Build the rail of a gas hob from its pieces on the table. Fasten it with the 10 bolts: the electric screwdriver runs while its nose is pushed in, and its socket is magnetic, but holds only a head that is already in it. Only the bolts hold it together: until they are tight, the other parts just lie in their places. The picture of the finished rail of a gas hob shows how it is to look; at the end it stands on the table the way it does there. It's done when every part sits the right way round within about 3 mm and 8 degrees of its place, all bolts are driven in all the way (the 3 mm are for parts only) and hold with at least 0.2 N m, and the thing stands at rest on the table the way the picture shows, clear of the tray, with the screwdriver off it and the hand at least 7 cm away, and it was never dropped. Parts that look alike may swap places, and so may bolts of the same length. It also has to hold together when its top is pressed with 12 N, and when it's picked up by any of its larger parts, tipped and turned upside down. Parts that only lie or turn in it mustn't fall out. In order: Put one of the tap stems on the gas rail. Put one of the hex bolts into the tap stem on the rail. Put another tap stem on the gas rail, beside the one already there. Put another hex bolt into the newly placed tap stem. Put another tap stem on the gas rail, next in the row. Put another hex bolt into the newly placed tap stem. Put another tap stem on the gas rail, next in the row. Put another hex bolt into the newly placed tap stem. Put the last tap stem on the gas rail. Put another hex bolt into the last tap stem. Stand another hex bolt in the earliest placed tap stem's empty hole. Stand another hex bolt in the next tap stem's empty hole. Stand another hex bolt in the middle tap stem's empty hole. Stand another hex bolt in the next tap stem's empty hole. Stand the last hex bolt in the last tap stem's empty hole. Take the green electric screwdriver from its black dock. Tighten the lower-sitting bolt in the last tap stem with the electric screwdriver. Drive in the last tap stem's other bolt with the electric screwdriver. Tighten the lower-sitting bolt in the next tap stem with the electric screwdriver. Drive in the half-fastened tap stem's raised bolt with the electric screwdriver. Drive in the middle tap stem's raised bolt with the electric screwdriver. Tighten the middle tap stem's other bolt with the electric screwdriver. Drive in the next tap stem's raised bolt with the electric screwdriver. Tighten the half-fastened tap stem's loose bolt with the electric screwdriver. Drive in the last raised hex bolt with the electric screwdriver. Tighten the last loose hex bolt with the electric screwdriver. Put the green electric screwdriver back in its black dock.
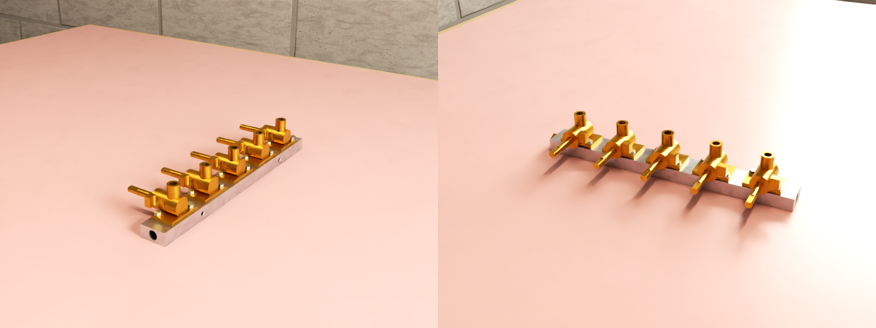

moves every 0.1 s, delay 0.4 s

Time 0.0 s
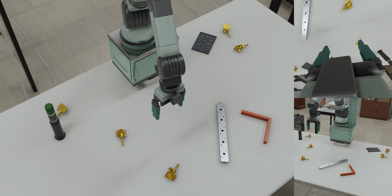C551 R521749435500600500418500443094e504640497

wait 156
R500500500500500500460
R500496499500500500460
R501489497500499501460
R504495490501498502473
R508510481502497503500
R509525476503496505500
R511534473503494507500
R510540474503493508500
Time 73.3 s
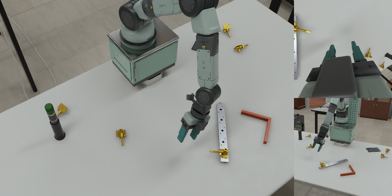C551 R539789429472594478418465455054e543666486

R459504513514477508500
R459505515515477507500
R459506517516478506500
R459507518516479506500
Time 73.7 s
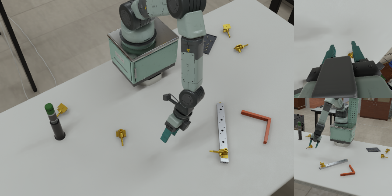C551 R520789432467593485444468424054e532663480

R458510519517480506500
R459515519517481505500
R462518519516483504500
R470520515513487503500
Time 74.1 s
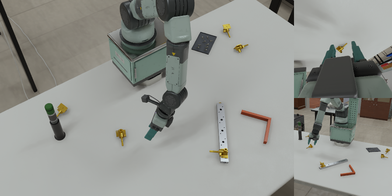C551 R503791438461592493477483404054e523663475

R479519510511491502500
R488516505507494501500
R494510502504496500500
R498505501
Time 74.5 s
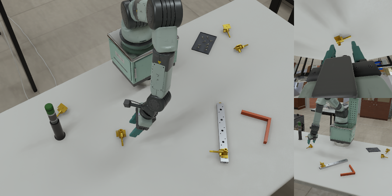C551 R485797446455589503507507400054e515667469

hold
R500500500
hold
hold
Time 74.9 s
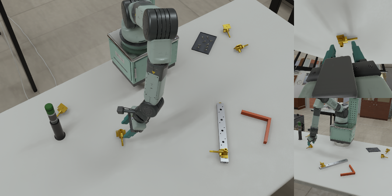C551 R479804449452588508517518403054e512673463

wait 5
R500500500500500500494
R498504500
R495509501500501500500
R493512501
R493511501500501500500
R494510501
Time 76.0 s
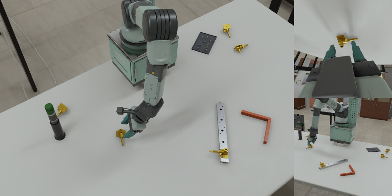C551 R478804449452588509517519403054e512673463

R496508500
R497505500
R498503501
hold
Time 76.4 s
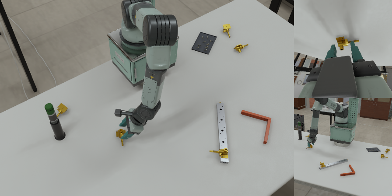C551 R476808449453588509516519403048e512678461

hold
R499500500500500500460
R499500500500500500460
R500500500500500500460
